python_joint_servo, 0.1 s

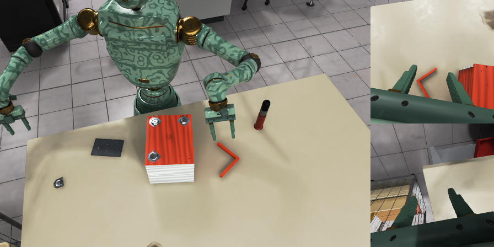R joints 62 65 -53 69 109 -89 -5, 542 -518 110, 21 13 -97, -49 87 0, 64. L joints 76 67 -49 106 97 -117 -105, 548 443 293, 46 26 -85, 17 -96 -21, 62. Torso joints 293. Base. Camera 1158 406 1219, -57 -11 -82, -16 99 -2
right.servo_j([1.082, 1.131, -0.922, 1.207, 1.900, -1.560, -0.082])
right.gripper.move(0.064)
left.servo_j([1.319, 1.170, -0.861, 1.852, 1.690, -2.041, -1.840])
left.gripper.move(0.062)
torso.move(0.293)
base.move(0.000, 0.000, 0.000)

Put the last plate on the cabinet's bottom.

right.servo_j([1.082, 1.130, -0.922, 1.207, 1.900, -1.561, -0.082])
left.servo_j([1.319, 1.170, -0.860, 1.851, 1.690, -2.040, -1.841])
base.move(0.002, -0.005, 0.055)
